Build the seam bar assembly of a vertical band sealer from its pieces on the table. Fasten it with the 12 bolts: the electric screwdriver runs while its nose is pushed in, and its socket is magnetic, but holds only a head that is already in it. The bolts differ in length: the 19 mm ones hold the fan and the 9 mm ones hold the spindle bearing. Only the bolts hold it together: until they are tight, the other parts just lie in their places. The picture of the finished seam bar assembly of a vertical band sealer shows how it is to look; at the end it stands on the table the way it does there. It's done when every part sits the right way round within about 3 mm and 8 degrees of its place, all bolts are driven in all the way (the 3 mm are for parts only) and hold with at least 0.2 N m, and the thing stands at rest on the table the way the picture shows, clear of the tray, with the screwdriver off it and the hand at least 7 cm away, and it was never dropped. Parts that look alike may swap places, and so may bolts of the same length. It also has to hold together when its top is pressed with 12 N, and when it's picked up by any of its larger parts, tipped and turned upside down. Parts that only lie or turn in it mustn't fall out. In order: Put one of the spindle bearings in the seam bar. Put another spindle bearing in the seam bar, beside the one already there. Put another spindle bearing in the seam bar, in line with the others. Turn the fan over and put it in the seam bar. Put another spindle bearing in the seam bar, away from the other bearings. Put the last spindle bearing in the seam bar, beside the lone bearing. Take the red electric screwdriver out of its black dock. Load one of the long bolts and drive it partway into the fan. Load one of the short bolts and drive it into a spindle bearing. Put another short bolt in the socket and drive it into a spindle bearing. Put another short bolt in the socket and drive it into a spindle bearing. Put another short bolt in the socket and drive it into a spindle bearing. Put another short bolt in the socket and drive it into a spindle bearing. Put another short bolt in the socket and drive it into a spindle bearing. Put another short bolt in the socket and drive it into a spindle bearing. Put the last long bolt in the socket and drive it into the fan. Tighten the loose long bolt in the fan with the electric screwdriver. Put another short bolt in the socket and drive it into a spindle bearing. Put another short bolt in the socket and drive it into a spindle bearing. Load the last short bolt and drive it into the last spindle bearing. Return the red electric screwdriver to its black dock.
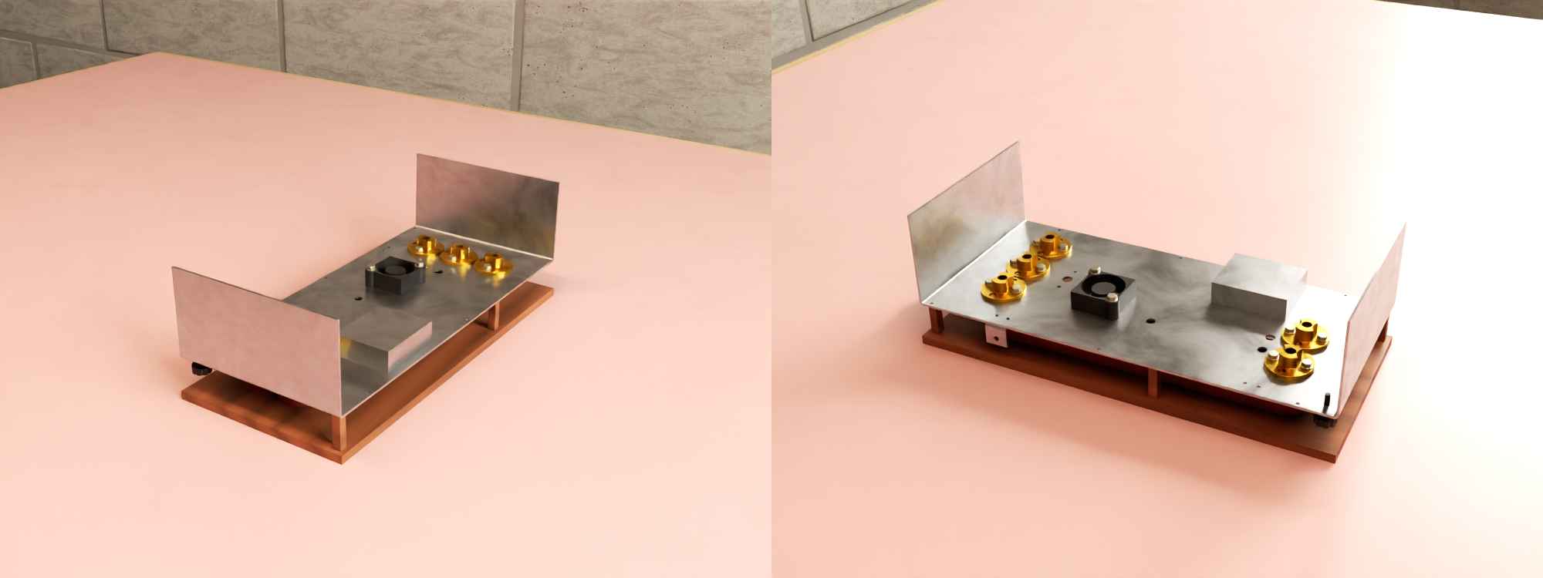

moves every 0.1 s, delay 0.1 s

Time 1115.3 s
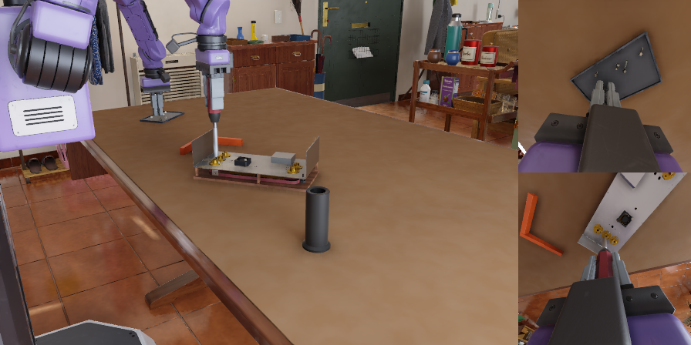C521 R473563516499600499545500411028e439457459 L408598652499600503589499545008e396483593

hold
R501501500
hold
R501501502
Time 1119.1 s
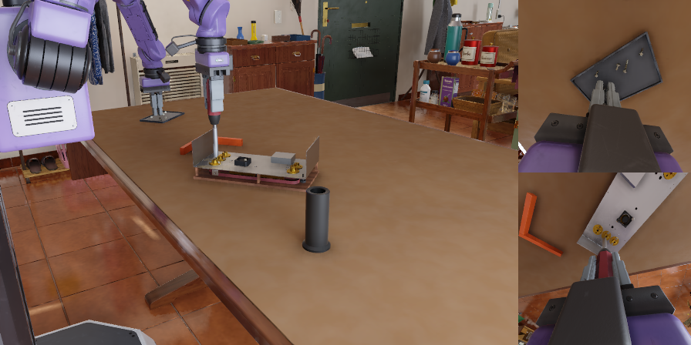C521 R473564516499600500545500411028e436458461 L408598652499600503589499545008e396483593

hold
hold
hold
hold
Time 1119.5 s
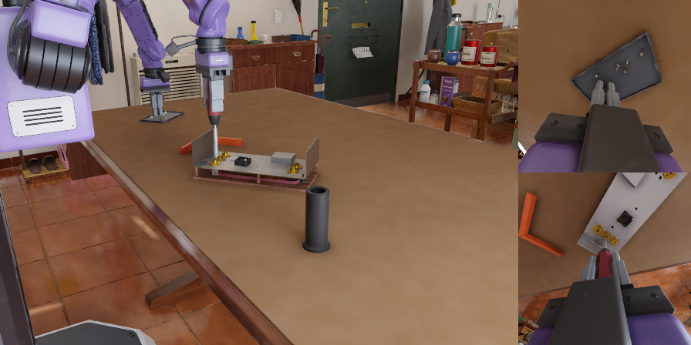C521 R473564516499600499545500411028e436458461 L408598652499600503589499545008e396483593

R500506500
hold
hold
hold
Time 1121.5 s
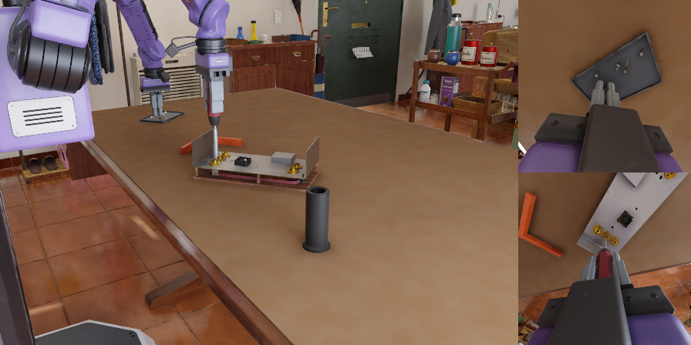C521 R473564516499600499545500411028e436458461 L408598652499600503589499545008e396483592

hold
R500506500
hold
hold
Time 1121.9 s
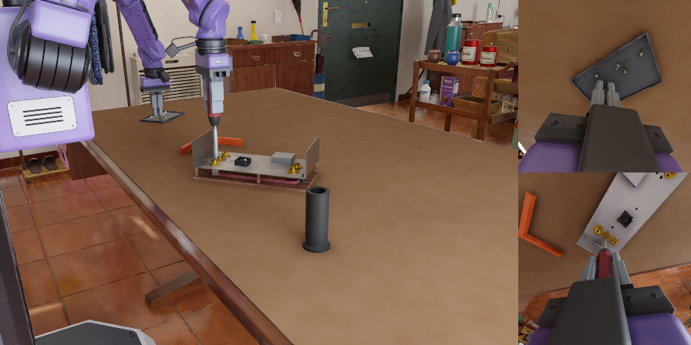C521 R473565516499600500545500411028e436458461 L408598652499600503589499545008e396483592

R500506500
hold
hold
R500507500
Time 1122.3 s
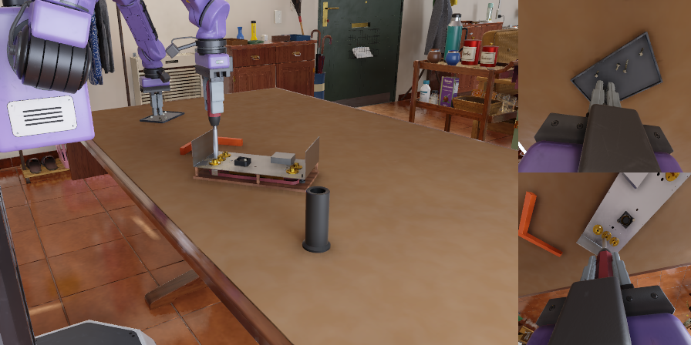C521 R473565516499600500546500411028e436458461 L408598652499600503589499545008e396483592

hold
R500506500
hold
hold
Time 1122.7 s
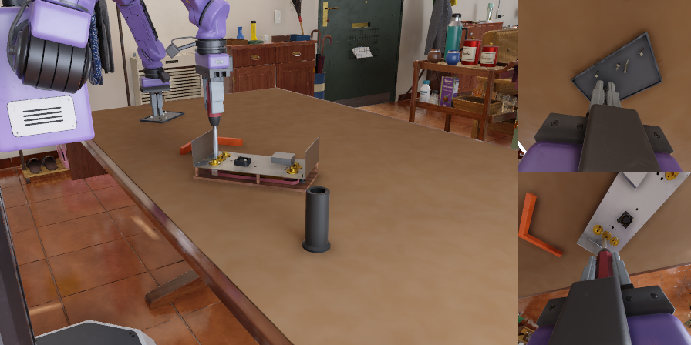C521 R473565516499600500545500411028e437458461 L408598652499600503589499545008e396483592

hold
hold
hold
hold
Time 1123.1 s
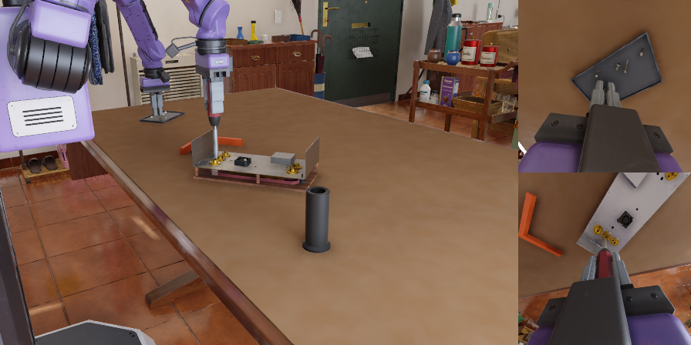C521 R473565516499600500545500411028e436458461 L408598652499600503589499545008e396483592

Re498501506
hold
hold
hold
hold
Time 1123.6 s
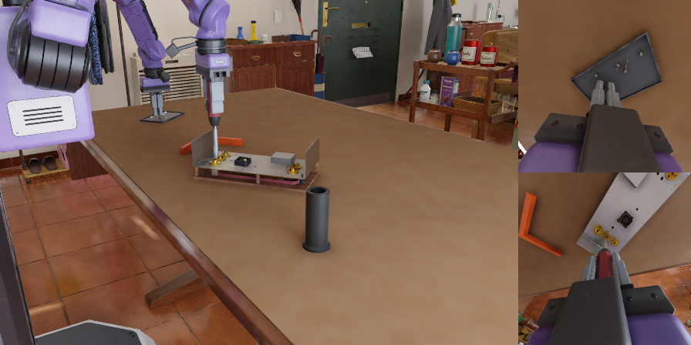C521 R473565516499600500545500411028e435458462 L408598652499600503589499545008e396483593

R500505500
R500503500
R500501500
R500498500
R500496500
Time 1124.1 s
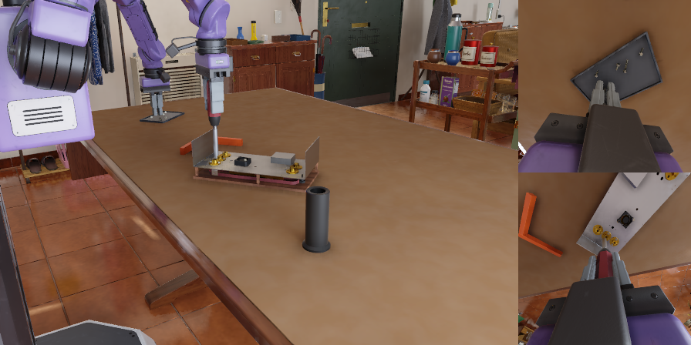C521 R473564516499600500545500411028e435457462 L408598652499600503589499545008e396483593

R500494500
R500492501
R500488501
R499487501
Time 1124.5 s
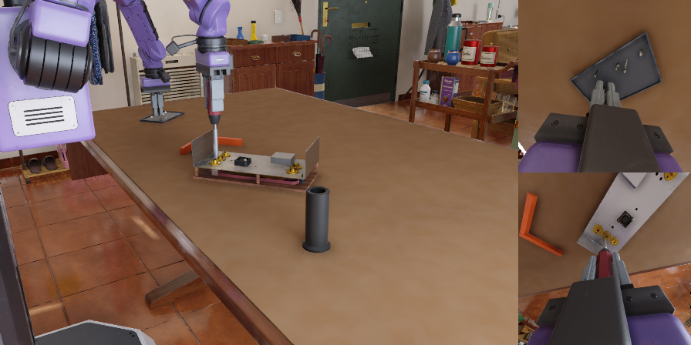C521 R473563516499600500545500411028e435457461 L408598652499600503589499545008e396483593

R499492499
hold
hold
hold
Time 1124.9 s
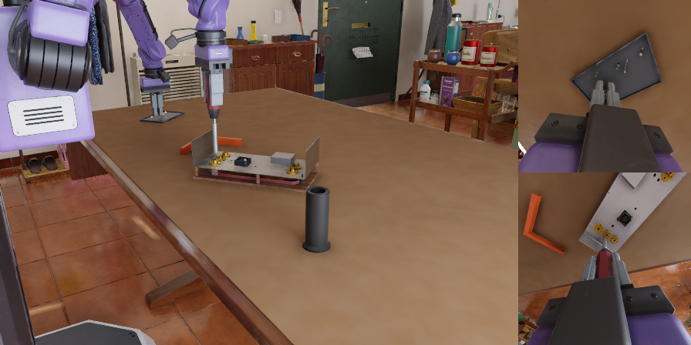C521 R473560516499600500545501411028e434456460 L408598652499600503589499545008e396483593

R500499500
hold
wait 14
L500501500500499500500
L500503500500498500500
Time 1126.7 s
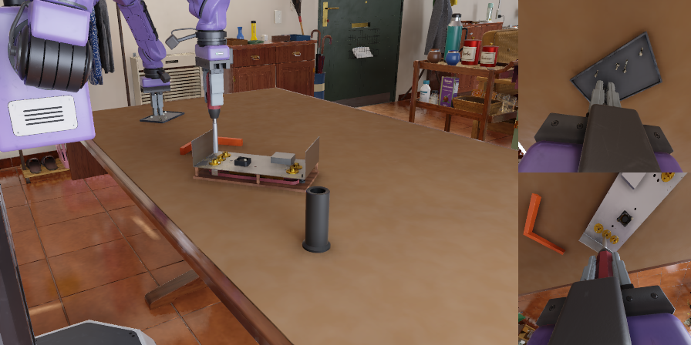C521 R473560516499600500545501411028e434456460 L408598652499600503589499545008e396483593

L500505500
L500506499
L500506499500499500500
L500505499
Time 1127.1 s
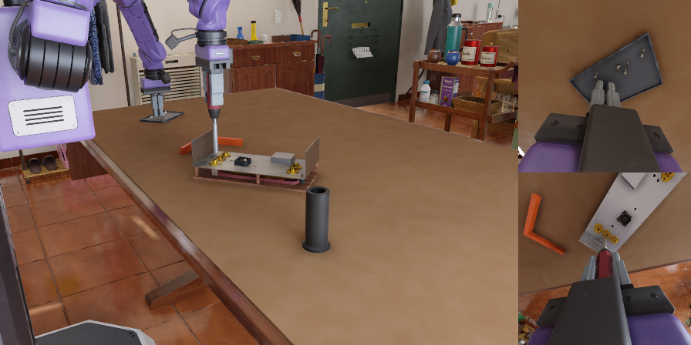C521 R473560516499600500545501411028e434456460 L408599652499600503589499546008e396484593

L500505500
L500504500
L500504500
L500503500
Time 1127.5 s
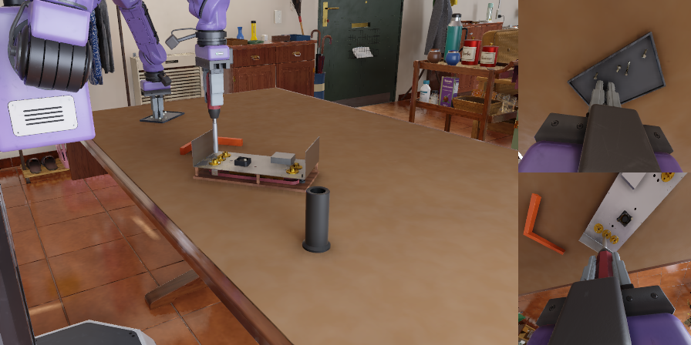C521 R473560516499600500545501411028e434456460 L408601652499600503588500547008e396485594

L500500500
hold
hold
hold
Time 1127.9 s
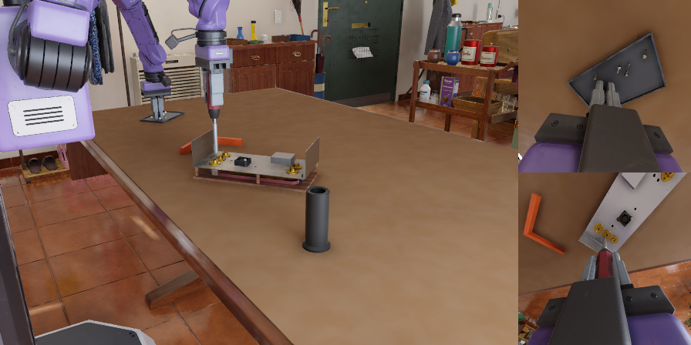C521 R473560516499600500545501411028e434456460 L408601652499600503588500547008e396485594

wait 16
L501499500
hold
hold
L500500500
L500500500500500500503
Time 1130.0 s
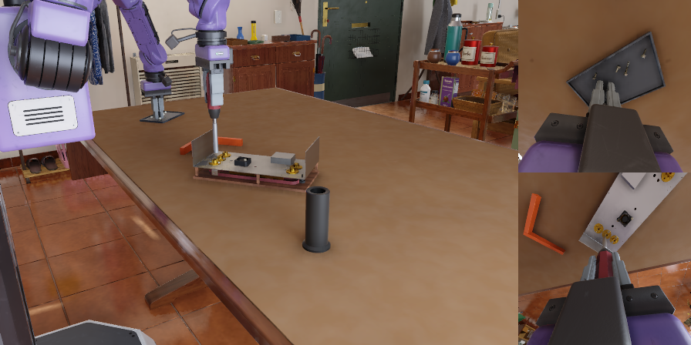C521 R473560516499600500545501411028e434456460 L408601652499600503588499547008e396485594

L499500500500500500503
L500500500500500500503
L500500500500500500496
hold
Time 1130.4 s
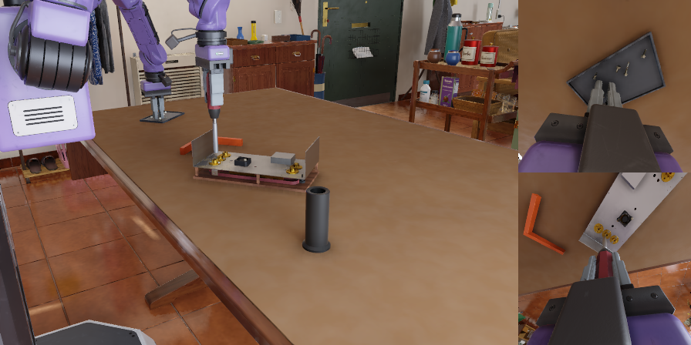C521 R473560516499600500545501411028e434456460 L408601652499600503588500547004e396485594

hold
L499500500500500500495
hold
hold
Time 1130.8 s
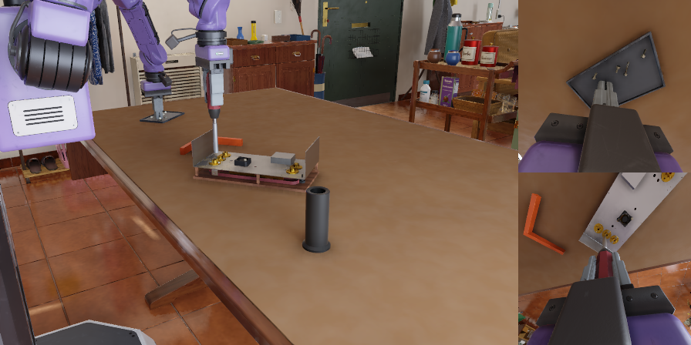C521 R473560516499600500545501411028e434456460 L408601652499600503588500547002e396485594

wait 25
R502497502 L500499499
R505495505500501500500 L501497499
R513489511500503500500 L501494500
R522483517500505500500 L500491500
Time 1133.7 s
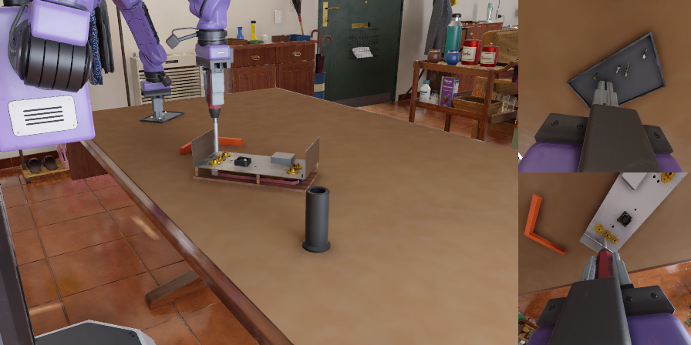C521 R474559517499600500545500411028e435457461 L408600652499600503588499547002e396485593

R531476525500507500500 L502489498499500499500
R537472531500508500500e524512512 L507487495498500499500
R538470533500509499500 L516487489495501498500
R538472532500509499500 L527488483492501496500
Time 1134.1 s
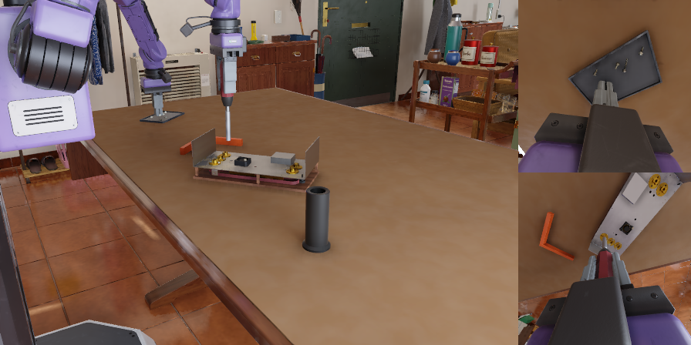C521 R484552525498600500538500407028e441460465 L409597651500600502588499547002e396483592

R532478527501507499500 L539490475489502494500
R525484521501506500500 L549493468486502493500
R516491514 L554495463484503492500
R510497507 L557495460483503492500
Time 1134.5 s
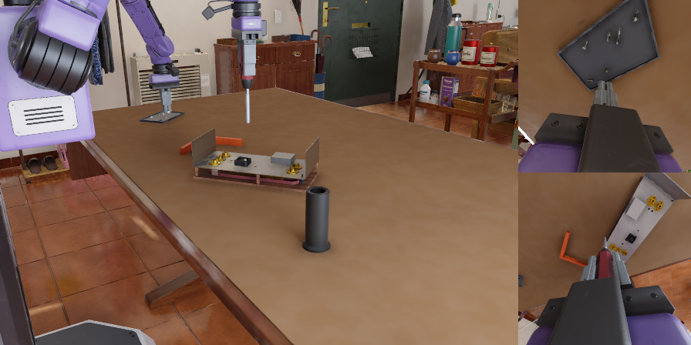C521 R494545534499600500530500405028e446465470 L422594643506599489589500545002e396483592

L556495458483503491500
L554494455482503491500
L552495453482502491500
L549495451482503492500
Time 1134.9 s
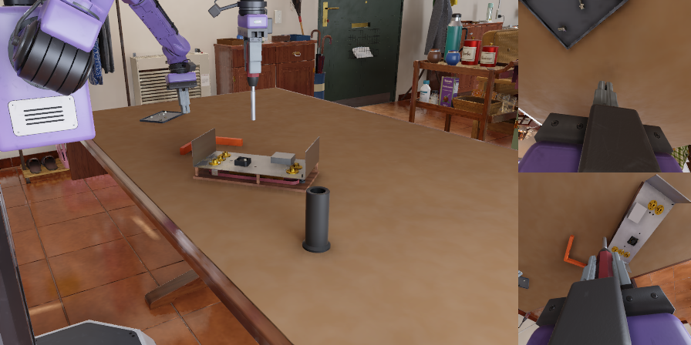C521 R496545535499600500529501404028e447466471 L440592629514594470591500542002e397486593

L548495449482503492500
L548495448482503492500
L546495446482502492500e510515502
L544494445482502492500
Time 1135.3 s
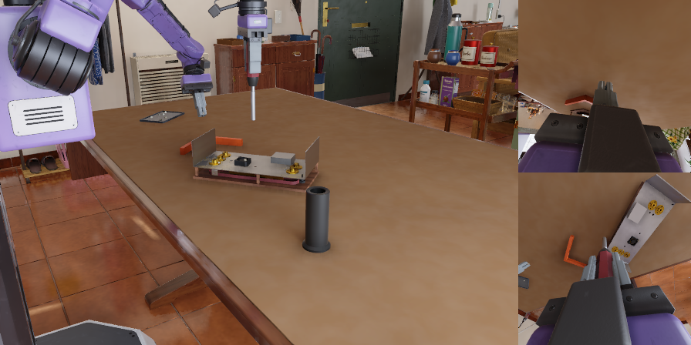C521 R496545535499600500529501404028e447466471 L456590613520585452592500539002e400490595

L543493444482502492500
L542493442482503493500
L539493441482503493500
L537492439482503493500
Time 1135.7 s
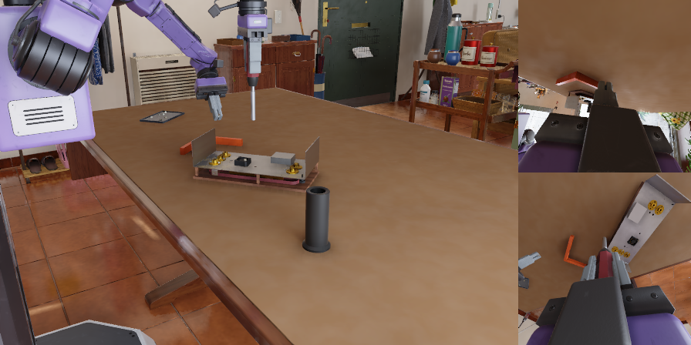C521 R496545535499600500529501404028e447466471 L470588595525572436593500536002e403496595

L534492438481502493500
L532492437481502493500
L529492437481502493500e514520495
L526492437482502493500
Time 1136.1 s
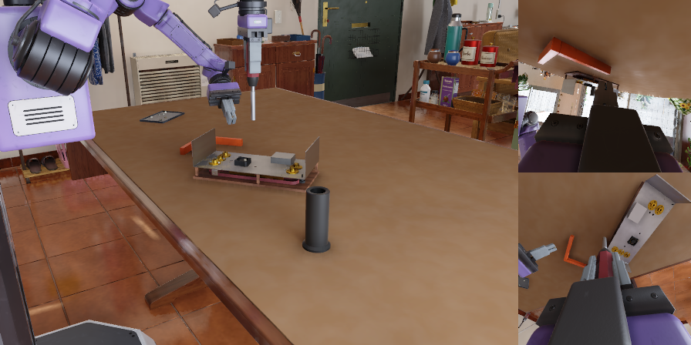C521 R496545535499600500529501404028e447466471 L481586575527555421594500533002e407502594

L523492438482502494500
L521492439483502494500
L519492443485502495500
R500499500 L517493450487501496500
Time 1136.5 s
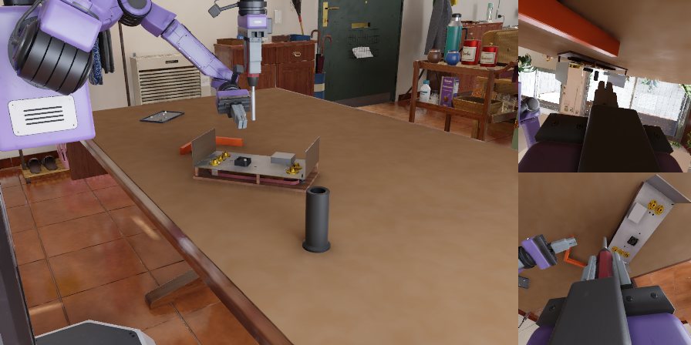C521 R496545535499600500529501404028e447466471 L489583555528537412595500530002e412508592

L514495460491501497500
L510497471494500498500
L506498481
L503499488
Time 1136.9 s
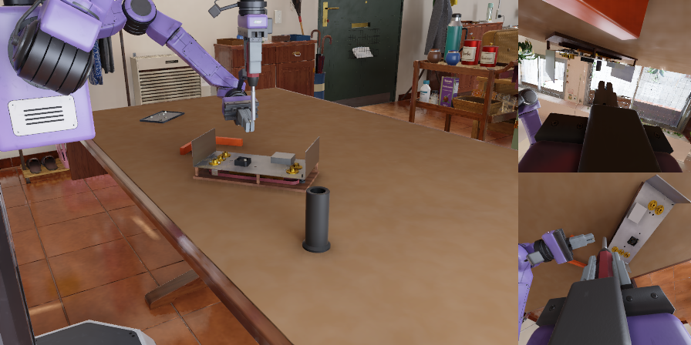C521 R496545535499600500529501404028e447466471 L493581542528527408596500529002e415512589

hold
hold
L500500499
hold
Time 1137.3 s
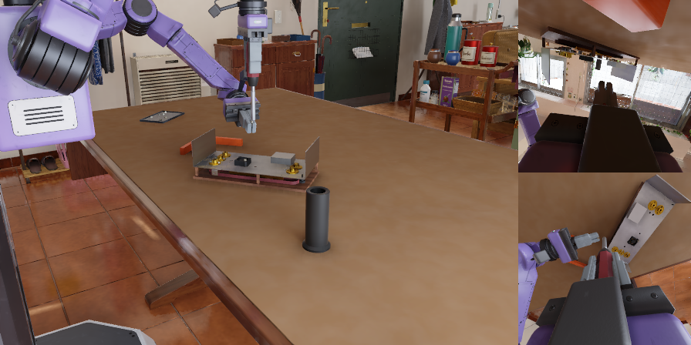C521 R496545535499600500529501404028e447466471 L494581540529527408596500530002e415512589

hold
hold
hold
hold
hold
hold
hold
hold
R500499499
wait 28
R500499501
R499499504
R498499507
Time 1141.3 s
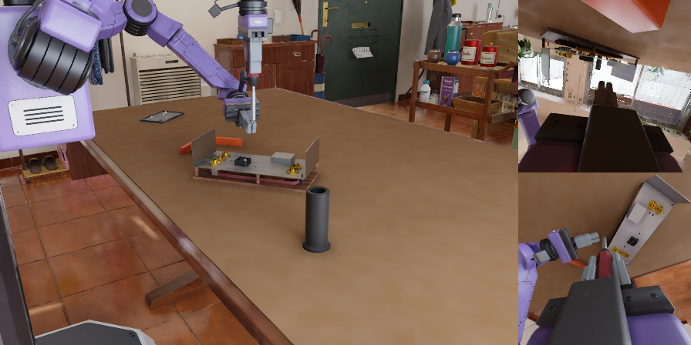C521 R496545535499600500529501404028e447466471 L494581540529527408596500530002e415512589

R496500511
R496501512
R497502511
R498503507
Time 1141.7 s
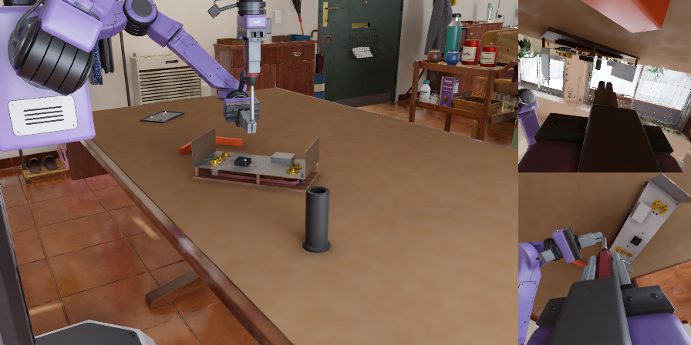C521 R495545539499600500529500404028e447468474 L494581540529527408596500530002e415512589

R499504503
R500504501
R500503500
R500502500
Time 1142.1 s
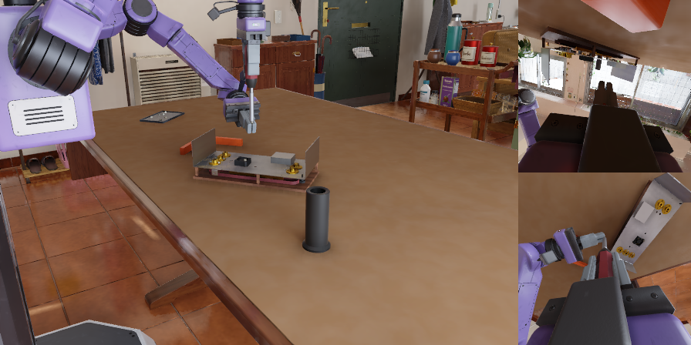C521 R495547540499600500529500404028e448468475 L494581540529527408596500530002e415512589

hold
hold
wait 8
R500500500500499500500
R500500500500494500500
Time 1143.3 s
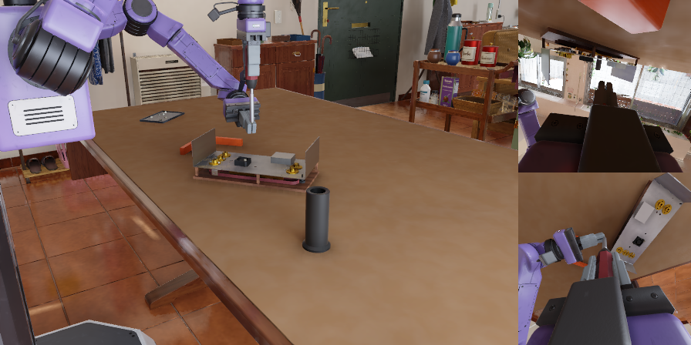C521 R495547540499600500529500404028e448468475 L494582540529527408596500530002e415512589

R500500499500489500500
R499500499500483499500
R499500499500479499500
R499500499500477499500
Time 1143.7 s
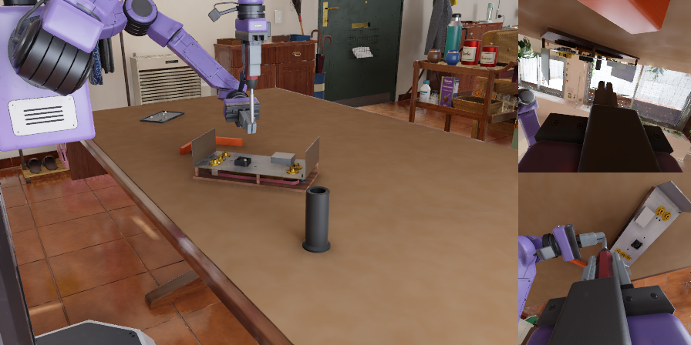C521 R495547539499600500544500410028e449468474 L494582540528527408596500530002e415512589

R499500500500476500500
R500500500500476500500
R500500500500476500500
R500500500500476500500
